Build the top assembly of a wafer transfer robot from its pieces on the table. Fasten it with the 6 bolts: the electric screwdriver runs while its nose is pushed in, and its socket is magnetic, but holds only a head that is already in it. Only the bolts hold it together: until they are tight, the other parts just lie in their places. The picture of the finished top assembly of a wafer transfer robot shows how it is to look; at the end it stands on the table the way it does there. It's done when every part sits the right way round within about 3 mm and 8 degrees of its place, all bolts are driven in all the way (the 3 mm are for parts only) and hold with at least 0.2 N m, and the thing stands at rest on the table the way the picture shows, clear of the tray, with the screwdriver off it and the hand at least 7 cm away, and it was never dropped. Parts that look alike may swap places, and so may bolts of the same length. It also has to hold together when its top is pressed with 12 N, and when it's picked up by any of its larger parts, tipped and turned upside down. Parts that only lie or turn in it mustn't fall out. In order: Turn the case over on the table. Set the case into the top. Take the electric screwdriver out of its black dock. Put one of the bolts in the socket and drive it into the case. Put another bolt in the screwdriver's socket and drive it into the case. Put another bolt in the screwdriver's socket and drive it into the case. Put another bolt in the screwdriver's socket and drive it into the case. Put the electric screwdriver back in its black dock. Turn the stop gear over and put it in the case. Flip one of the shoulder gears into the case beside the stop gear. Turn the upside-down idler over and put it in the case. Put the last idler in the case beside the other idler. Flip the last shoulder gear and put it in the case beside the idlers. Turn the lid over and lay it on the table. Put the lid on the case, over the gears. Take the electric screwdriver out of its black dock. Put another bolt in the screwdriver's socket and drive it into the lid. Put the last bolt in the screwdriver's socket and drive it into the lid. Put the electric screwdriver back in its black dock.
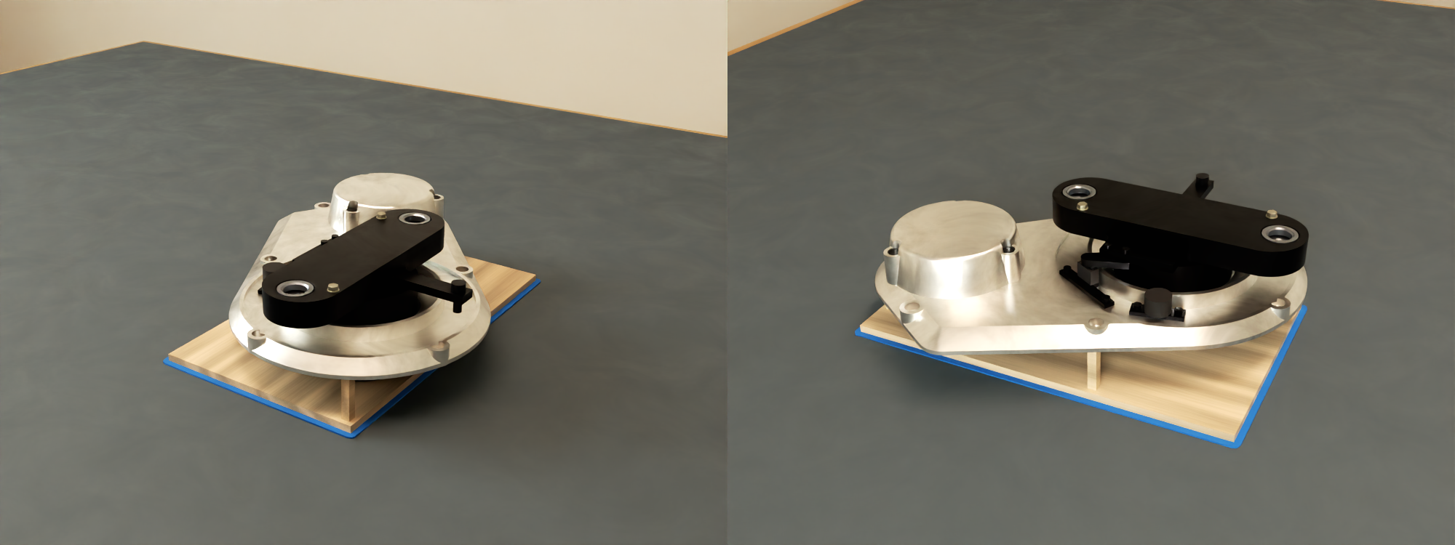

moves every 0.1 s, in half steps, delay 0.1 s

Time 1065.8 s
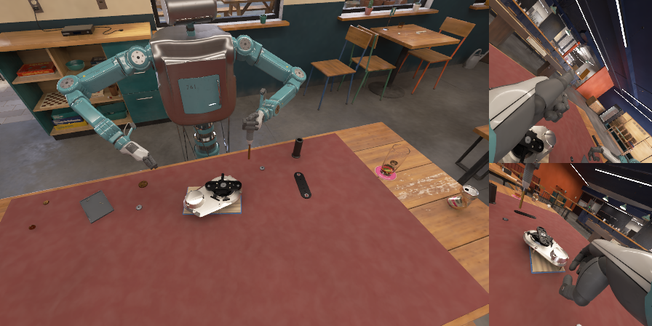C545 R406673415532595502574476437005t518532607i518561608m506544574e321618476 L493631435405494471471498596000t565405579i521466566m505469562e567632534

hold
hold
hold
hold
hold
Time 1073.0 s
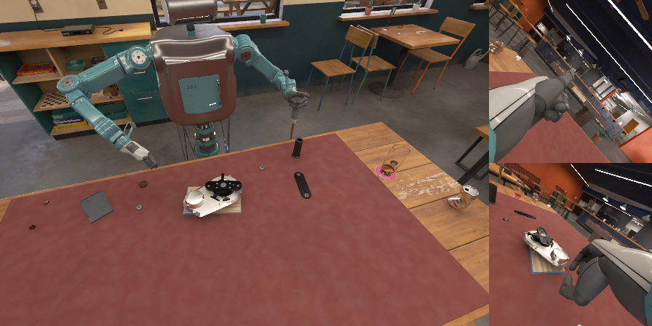C545 R406672416532595502574476437005t518532607i518561608m506544574e321618477 L551624456446495416416499554000t565405579i521466566m505469562e547649578

L566556526502478500500
L535582513500488500500
L510596505
L500596500500498500500
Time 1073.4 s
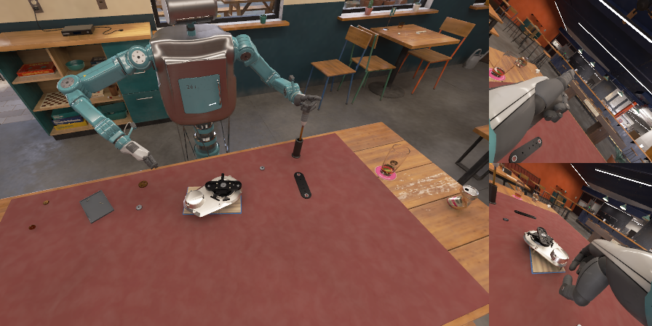C545 R406672416532595502574476437005t518532607i518561608m506544574e321618477 L566635462460495408408499540000t565405579i521466566m505469562e540652582

L500584502
L500564502
L500542502504500500500
L500520500
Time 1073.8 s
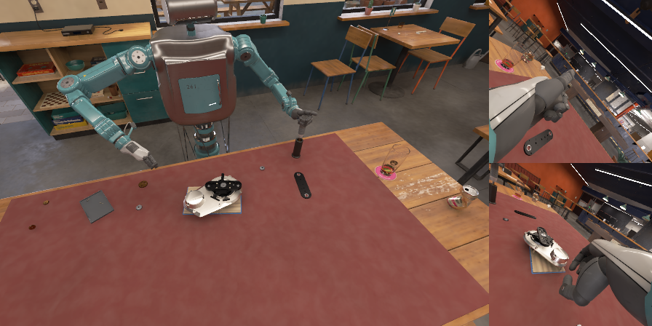C545 R406672416532595502574476437005t518532607i518561608m506544574e321618477 L566653462461494408408499539000t565405579i521466566m505469562e539653583

hold
L500500500
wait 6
L500500500
L498504498
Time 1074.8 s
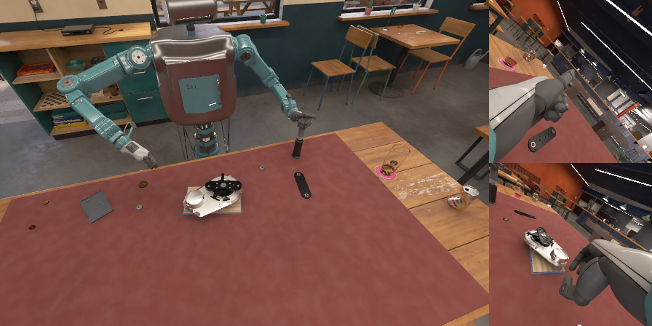C545 R406672416532595502574476437005t518532607i518561608m506544574e321618477 L566656462461495408408498539000t565405579i521466566m505469562e539652583

L498506498
L498506498
L500504498
L500504498
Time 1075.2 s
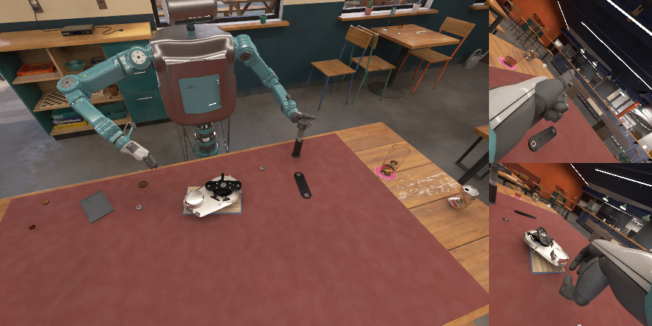C545 R406672416532595502574476437005t518532607i518561608m506544574e321618477 L565657462461495408408498539000t565405579i521466566m505469562e539653582

L500504500
hold
L500502500
L500504500
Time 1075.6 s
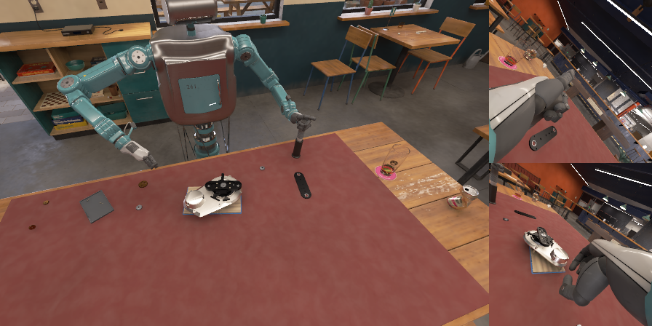C545 R406672416532595502574476437005t518532607i518561608m506544574e321618477 L566658461461495408408498539000t565405579i521466566m505469562e539653582

hold
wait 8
Li501499495m500498495
L500500500498500500500i500497502m500496502
Li500486522m500487526
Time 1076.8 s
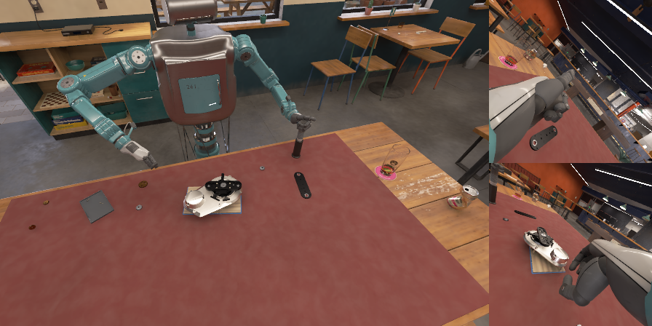C545 R406672416532595502574476437005t518532607i518561608m506544574e321618477 L566659461461495408408498539000t565405579i521466565m505469562e539653582

Li501466534m500463544
Li502461531m500453541
Li502462519m500459524
Li501480507m500479508
